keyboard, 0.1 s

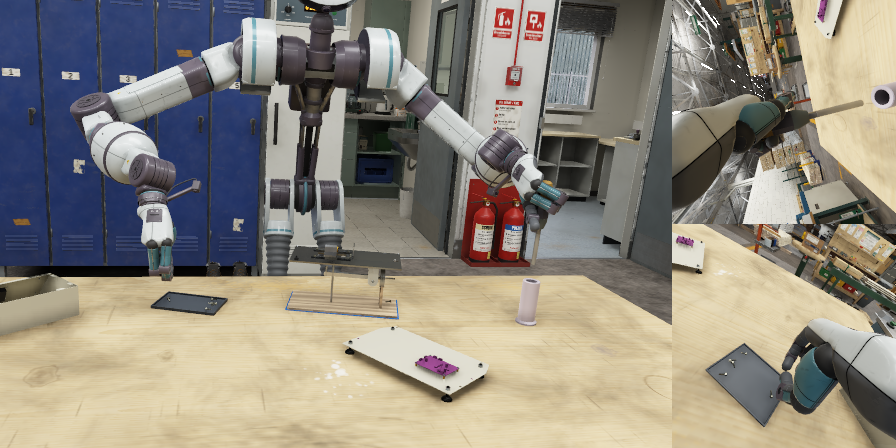R -352 468 1288, 12 99 2, 14 0 -99, 0, tips 24 46 133, 28 71 136, 9 54 92. L 540 256 1295, 82 39 -42, 43 5 90, 0, tips 83 -118 98, 31 -51 96, 8 -52 85. Base. Camera 532, 2 24 97, 100 -6 0

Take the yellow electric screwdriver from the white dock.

-
